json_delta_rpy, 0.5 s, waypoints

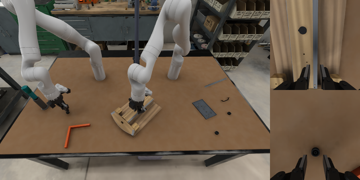R 425 -502 61, -1 0 -100, 50 87 0, 33. L 472 -10 101, 0 -2 -100, 72 70 -2, 20. Camera 879 -33 772, -65 1 -76, 2 100 0

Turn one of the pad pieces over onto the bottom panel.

{"right": {"position": {"x": 0.9, "y": 0.8, "z": -29.1}, "rotation": {"roll": -0.5, "pitch": -0.1, "yaw": 0.1}}, "left": {"rotation": {"roll": -0.1, "pitch": 0.1, "yaw": 0.1}}}
